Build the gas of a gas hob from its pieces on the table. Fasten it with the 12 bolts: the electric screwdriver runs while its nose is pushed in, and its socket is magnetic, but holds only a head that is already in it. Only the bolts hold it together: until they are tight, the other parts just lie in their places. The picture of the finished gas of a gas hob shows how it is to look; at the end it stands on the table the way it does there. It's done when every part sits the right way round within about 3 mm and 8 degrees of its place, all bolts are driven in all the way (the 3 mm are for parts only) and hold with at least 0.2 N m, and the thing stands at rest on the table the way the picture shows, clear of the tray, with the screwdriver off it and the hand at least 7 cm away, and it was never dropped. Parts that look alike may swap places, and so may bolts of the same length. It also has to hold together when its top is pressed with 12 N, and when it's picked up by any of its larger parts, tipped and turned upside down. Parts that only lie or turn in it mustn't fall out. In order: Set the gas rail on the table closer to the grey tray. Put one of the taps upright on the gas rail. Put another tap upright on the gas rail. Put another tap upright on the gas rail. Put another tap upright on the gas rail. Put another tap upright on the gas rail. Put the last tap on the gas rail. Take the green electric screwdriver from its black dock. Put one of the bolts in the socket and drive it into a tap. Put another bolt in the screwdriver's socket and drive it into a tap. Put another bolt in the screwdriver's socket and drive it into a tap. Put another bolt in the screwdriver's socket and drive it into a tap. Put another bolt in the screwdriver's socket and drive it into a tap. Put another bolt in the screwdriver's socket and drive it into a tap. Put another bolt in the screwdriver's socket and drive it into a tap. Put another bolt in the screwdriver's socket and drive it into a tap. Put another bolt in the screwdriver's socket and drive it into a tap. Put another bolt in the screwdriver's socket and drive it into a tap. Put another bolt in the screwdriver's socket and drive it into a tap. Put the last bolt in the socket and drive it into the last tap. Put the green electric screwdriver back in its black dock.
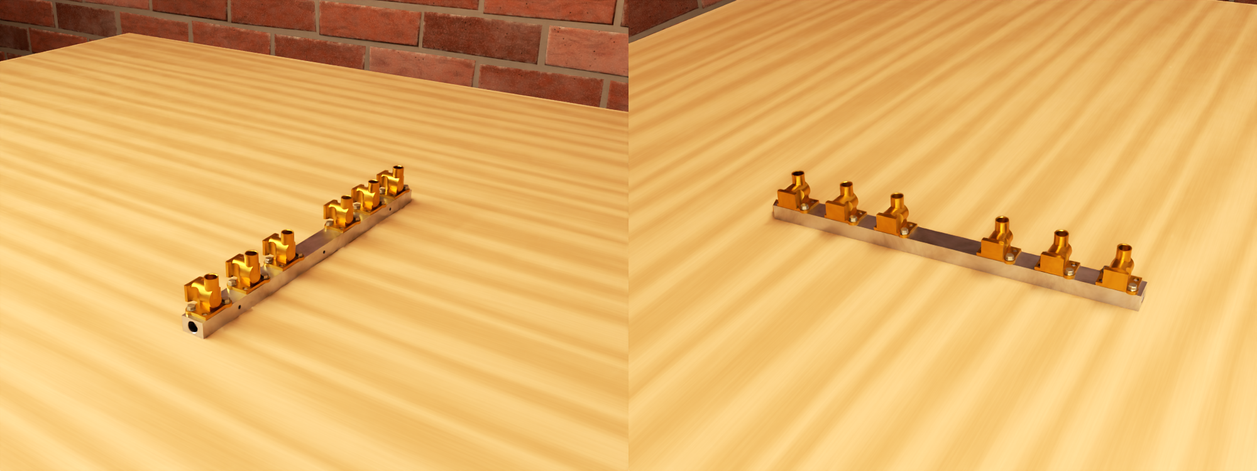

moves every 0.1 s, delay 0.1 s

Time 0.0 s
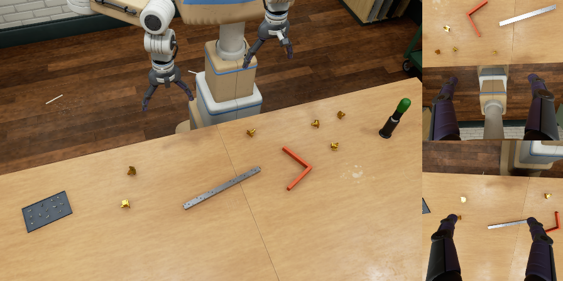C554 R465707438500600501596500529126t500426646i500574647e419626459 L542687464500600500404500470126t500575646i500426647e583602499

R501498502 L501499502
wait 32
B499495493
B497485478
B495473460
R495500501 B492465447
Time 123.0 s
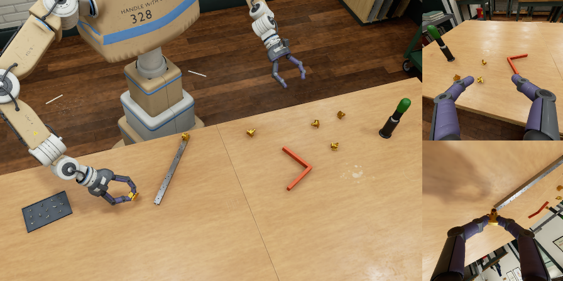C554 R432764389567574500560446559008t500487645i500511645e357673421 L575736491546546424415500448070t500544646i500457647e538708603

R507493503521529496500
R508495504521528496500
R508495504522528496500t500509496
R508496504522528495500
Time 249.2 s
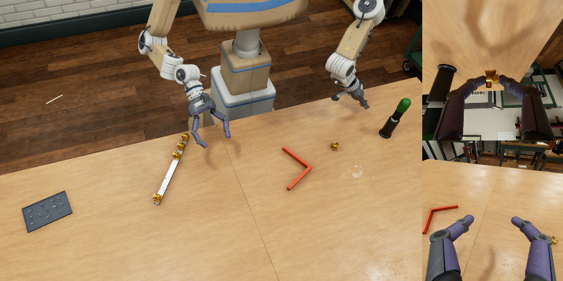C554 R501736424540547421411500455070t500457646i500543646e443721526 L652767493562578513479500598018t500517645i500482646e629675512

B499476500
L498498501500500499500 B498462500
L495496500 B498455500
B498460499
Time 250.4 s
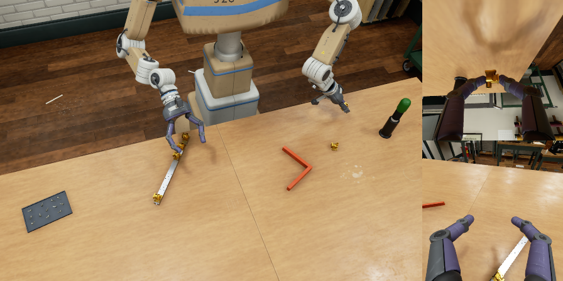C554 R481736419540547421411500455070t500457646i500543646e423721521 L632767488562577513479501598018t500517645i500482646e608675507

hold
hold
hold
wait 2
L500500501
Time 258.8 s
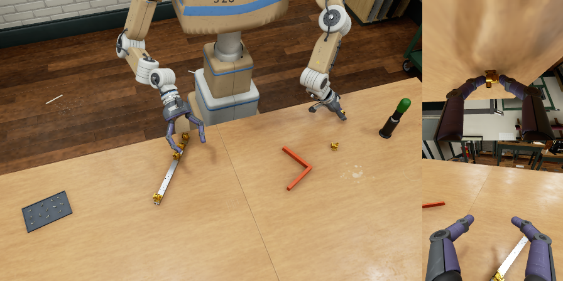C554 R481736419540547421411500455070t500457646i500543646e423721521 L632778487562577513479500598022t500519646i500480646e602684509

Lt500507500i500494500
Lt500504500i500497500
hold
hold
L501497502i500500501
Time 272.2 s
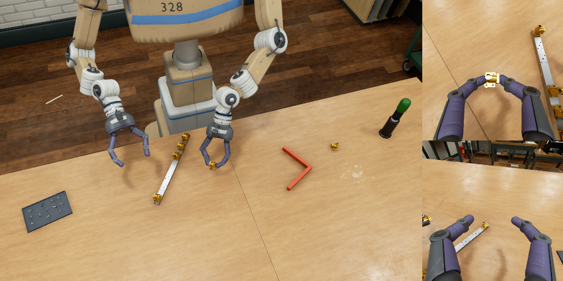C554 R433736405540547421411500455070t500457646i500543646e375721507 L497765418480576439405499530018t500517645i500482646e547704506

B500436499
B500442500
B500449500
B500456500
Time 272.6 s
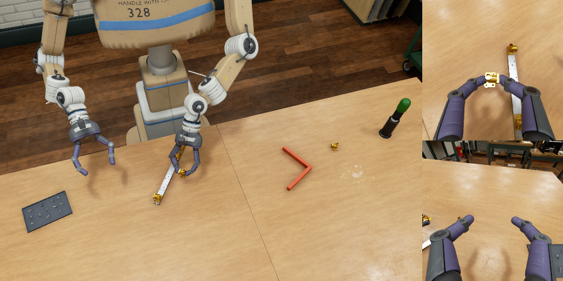C554 R408736398540547421411500455070t500457646i500543646e351721500 L471765411480576439405499530018t500517645i500482646e522704499

B500466500
B500478500
B500488500
hold
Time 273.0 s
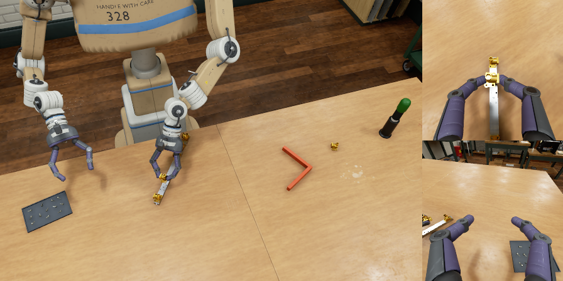C554 R394736394540547421411500455070t500457646i500543646e337721496 L457765406480576439405499530018t500517645i500482646e509704495

hold
hold
hold
hold
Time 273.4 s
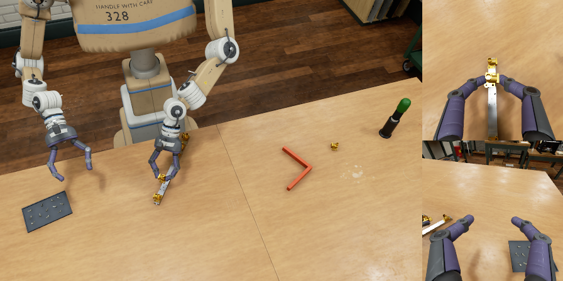C554 R393736393540547421411500455070t500457646i500543646e335721496 L457765406480576439405499530018t500517645i500482646e507704494

hold
hold
hold
hold
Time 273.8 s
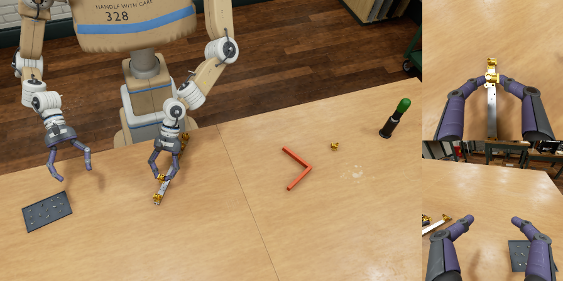C554 R393736393540547421411500455070t500457646i500543646e335721496 L457765406480576439405499530018t500517645i500482646e507704494

hold
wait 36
L500498500499499501500
L500501498
L499505498499498501500
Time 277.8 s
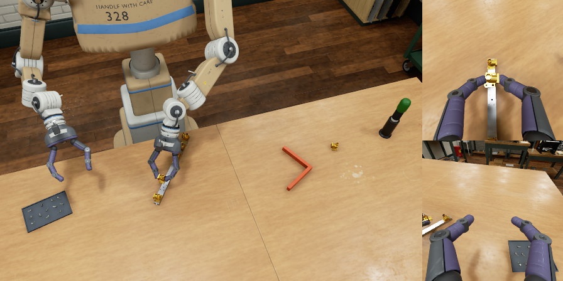C554 R393736393540547421411500455070t500457646i500543646e335721496 L457765406480576438404499530018t500517645i500482646e507704494

L499508498
L499512500499499501500
L500512501
L501510502
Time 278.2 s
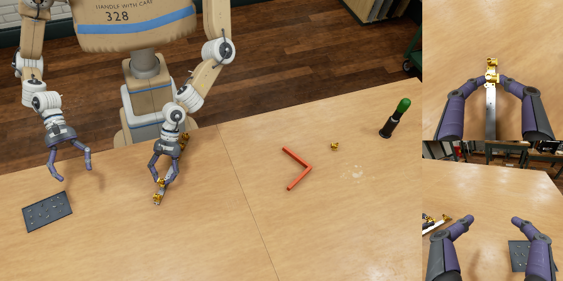C554 R393736393540547421411500455070t500457646i500543646e335721496 L456770405480575437404498528018t500517645i500482646e504704494

L501505502
hold
hold
L500498501
hold
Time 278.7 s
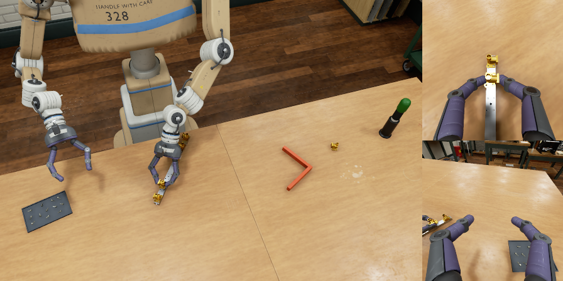C554 R393736393540547421411500455070t500457646i500543646e335721496 L456772405480575437404498528018t500517645i500482646e503705495

hold
hold
hold
hold
hold
hold
hold
hold
hold
hold
Li500515495
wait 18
L501499502500500501500
L501501502501499503500
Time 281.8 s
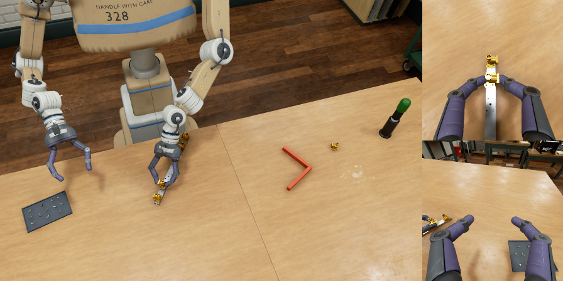C554 R393736393540547421411500455070t500457646i500543646e335721496 L456772405480575437404498528018t500517645i500482646e503705494

L501503501502499504500
L501504501502499504500
L501504501502500503500
L501503502
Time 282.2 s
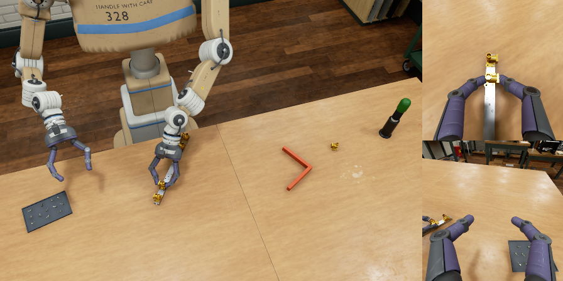C554 R393736393540547421411500455070t500457646i500543646e335721496 L456774405477575438404493527018t500517645i500482646e502705494

L500501501
L500501502
L500500502
L501500502
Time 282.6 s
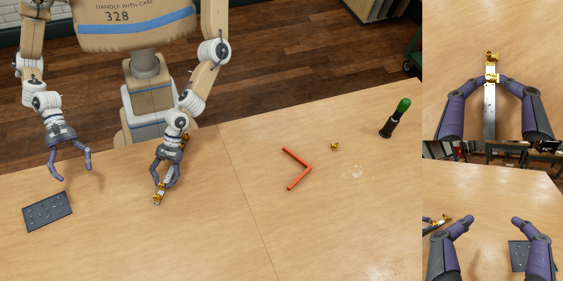C554 R393736393540547421411500455070t500457646i500543646e335721496 L456776405476576439404491527018t500517645i500482646e501705494

hold
hold
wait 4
L501499501
hold
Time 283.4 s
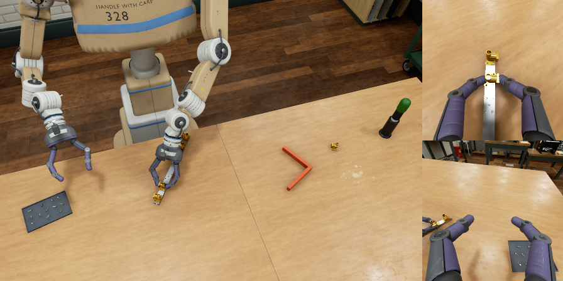C554 R393736393540547421411500455070t500457646i500543646e335721496 L456776405476576439404491527018t500517645i500482646e501705494

hold
hold
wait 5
Le491508507
hold
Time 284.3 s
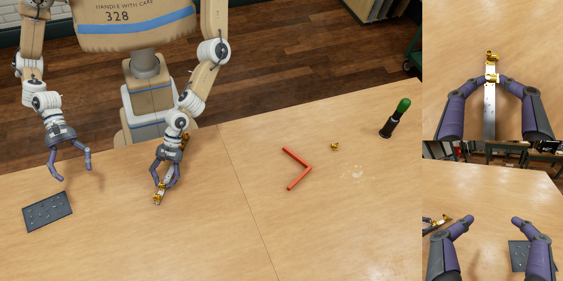C554 R393736393540547421411500455070t500457646i500543646e335721496 L456776405476576439404491527018t500517645i500482646e501705494

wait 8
Lt500491497i500513495
Lt500496499i500506499
Lt500501500i500499500
Lt500503500i500497500
Lt500505500i500495500
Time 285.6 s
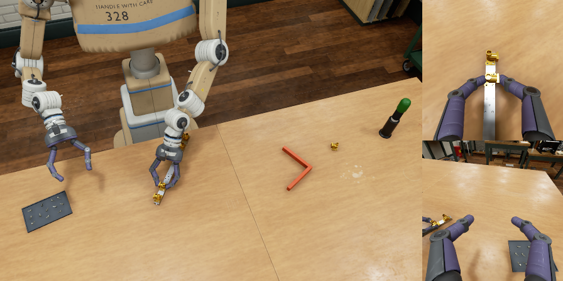C554 R393736393540547421411500455070t500457646i500543646e336721496 L456776405476576439404491527019t500518646i500482647e499707496

Lt500507500i500493500
Li500495500
L500498502
hold
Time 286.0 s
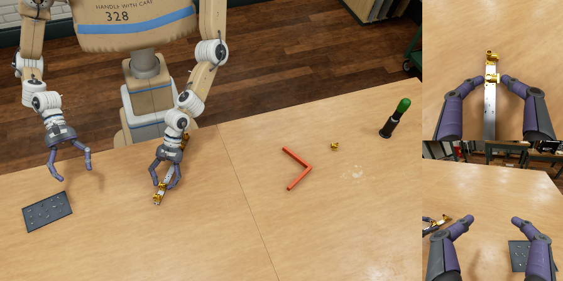C554 R393736393540547421411500455070t500457646i500543646e335721496 L456776405476576439404491527032t500524646i500476647e499707496

L501498502
L501496501
L501493501
L501489501t500504500i500496500
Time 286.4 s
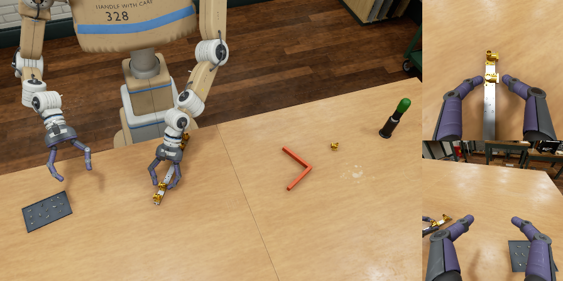C554 R393736393540547421411500455070t500457646i500543646e335721496 L456776405476576439404491527034t500526646i500475647e499707496

L501483503t500513500i500487500
L502476504
L502473505
L503476506
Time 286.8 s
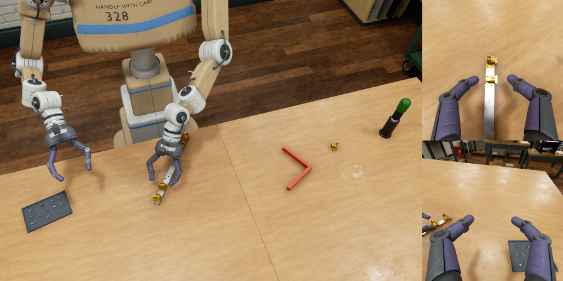C554 R393736393540547421411500455070t500457646i500543646e335721496 L456768405476576439404491527056t500537646i500465647e502708497

L502485505
hold
hold
hold
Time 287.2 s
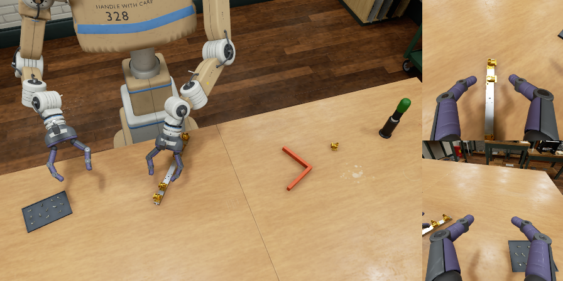C554 R393736393540547421411500455070t500457646i500543646e335721496 L457764407476576439404491527059t500538646i500462647e505709499

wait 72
B500501500
B500508500
L501498501 B500519500
B501532500
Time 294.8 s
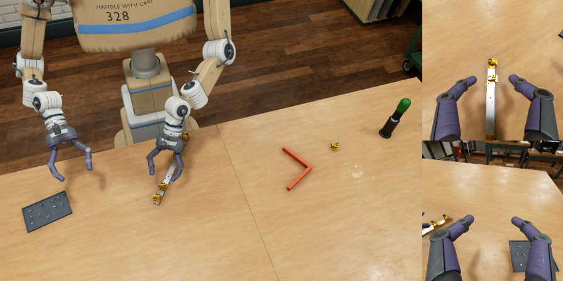C554 R394736394540547421411501455070t500457646i500543646e337721496 L458764407476576439404492527059t500538646i500462647e506709499

B501544500
B501554499
B501562499
B501566500
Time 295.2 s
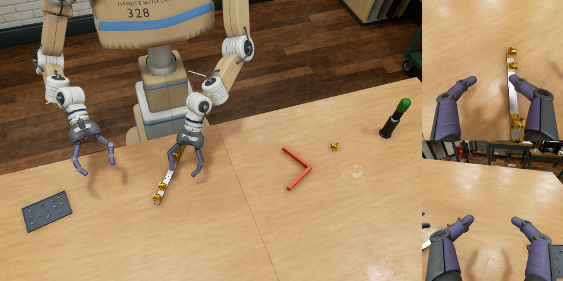C554 R413736399540547421411500455070t500457646i500543646e353721500 L477764412476576439404491527059t500538646i500462647e523709504

B501568500
B501565500
B501560500
B501555500
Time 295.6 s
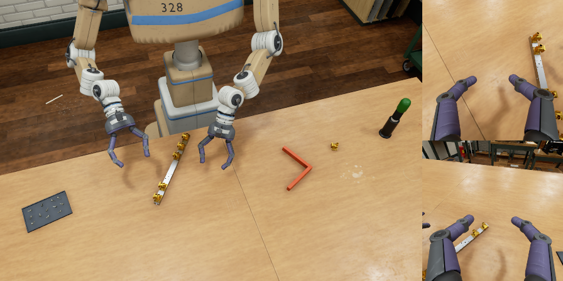C554 R440736406540547421411500455070t500457646i500543646e379721508 L503763419476576439404491527059t500538646i500462647e548709510

B501545500
B500533500
B500519500
hold
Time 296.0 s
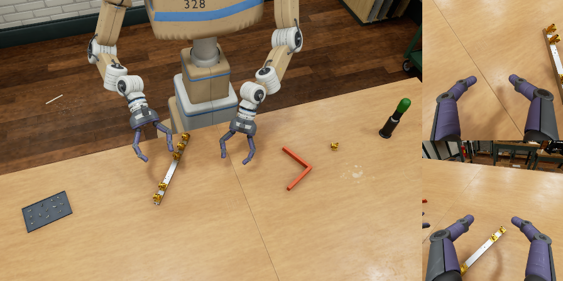C554 R456736411539547421411500455070t500457646i500543646e397721513 L520763424476576439404491527059t500538646i500462647e566709515

hold
hold
hold
hold
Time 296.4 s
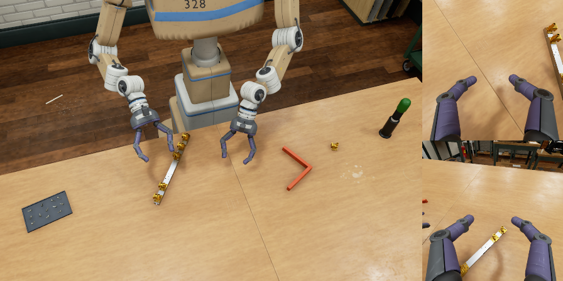C554 R456736411540547421411500455070t500457646i500543646e399721513 L520763424476576439404492527059t500538646i500462647e568709516

hold
hold
hold
hold
